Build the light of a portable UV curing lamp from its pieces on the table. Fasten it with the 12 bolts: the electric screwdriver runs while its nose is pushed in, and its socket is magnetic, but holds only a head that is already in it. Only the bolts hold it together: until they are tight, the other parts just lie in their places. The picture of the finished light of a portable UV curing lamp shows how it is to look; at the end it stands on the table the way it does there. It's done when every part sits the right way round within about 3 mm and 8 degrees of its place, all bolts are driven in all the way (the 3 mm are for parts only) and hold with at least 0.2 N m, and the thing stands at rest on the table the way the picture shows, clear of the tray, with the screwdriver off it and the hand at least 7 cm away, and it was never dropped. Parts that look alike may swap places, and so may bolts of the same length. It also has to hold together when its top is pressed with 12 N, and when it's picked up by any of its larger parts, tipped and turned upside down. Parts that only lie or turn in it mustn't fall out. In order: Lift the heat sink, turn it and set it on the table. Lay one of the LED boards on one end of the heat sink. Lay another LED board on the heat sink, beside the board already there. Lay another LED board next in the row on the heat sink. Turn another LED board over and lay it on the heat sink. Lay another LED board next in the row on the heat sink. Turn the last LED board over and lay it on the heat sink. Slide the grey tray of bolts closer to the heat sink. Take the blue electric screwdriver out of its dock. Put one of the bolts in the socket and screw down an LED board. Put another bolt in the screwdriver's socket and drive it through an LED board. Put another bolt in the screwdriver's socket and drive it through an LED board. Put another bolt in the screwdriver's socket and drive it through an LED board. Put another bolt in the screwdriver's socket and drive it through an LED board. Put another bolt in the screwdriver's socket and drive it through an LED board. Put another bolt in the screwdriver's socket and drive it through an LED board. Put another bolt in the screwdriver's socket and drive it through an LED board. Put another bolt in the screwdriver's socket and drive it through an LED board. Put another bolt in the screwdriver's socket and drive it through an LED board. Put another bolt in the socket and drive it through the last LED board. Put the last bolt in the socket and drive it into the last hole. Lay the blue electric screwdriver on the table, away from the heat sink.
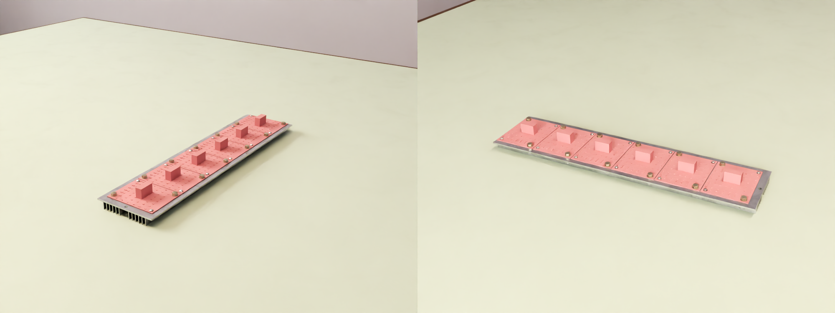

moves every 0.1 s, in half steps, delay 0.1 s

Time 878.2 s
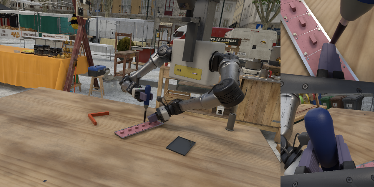C517 R519584512549499413413499451031e483597632 L522619513413550494494500600000e600555457

R504502502
hold
R502502505
hold
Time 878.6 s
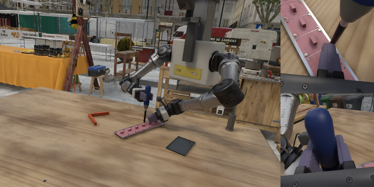C517 R519584511549498413413498451031e483597632 L522619513413549494494500600000e600555457

R497502505 L504508502
hold
R498504499
R500500496
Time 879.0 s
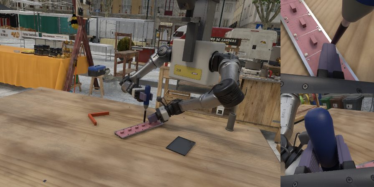C517 R518585512549498413413499451031e483597633 L522619513413549494494500600000e600555457

R503498495
R503498499
hold
R501500503
